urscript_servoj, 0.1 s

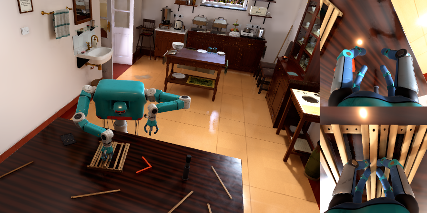R joints 74 17 -60 64 66 -91 -161, 540 -52 802, 4 -1 -100, -79 -61 -3, 19, tips 0 -16 123, 16 0 122, 0 16 122, -17 0 123. L joints 76 77 -64 131 -83 88 -119, 353 270 929, 0 -1 -100, -99 17 0, 50, tips 0 32 123, 32 0 123, 0 -32 123, -31 0 123. Torso joints 380. Base. Camera 1946 164 2069, -87 9 -49, 5 100 8
servoj([1.2852, 0.3025, -1.0505, 1.1226, 1.1519, -1.5966, -2.8068]) # right
rq_move(217) # right
set_thumb([0.000, -0.016, 0.123]) # right
set_index([0.016, 0.000, 0.122]) # right
set_middle([0.000, 0.016, 0.122]) # right
set_ring([-0.017, 0.000, 0.123]) # right
servoj([1.3274, 1.3521, -1.1090, 2.2880, -1.4422, 1.5310, -2.0814]) # left
rq_move(154) # left
set_thumb([0.000, 0.032, 0.123]) # left
set_index([0.032, 0.000, 0.123]) # left
set_middle([0.000, -0.032, 0.123]) # left
set_ring([-0.031, 0.000, 0.123]) # left
set_torso([0.380])
set_base([0.000, 0.000, 0.0000])

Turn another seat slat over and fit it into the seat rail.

rq_move(248) # right
set_thumb([0.000, -0.013, 0.121]) # right
set_index([0.012, 0.002, 0.121]) # right
set_middle([-0.001, 0.010, 0.119]) # right
set_ring([-0.012, 0.002, 0.121]) # right
rq_move(153) # left
set_base([0.000, 0.000, -0.0002])
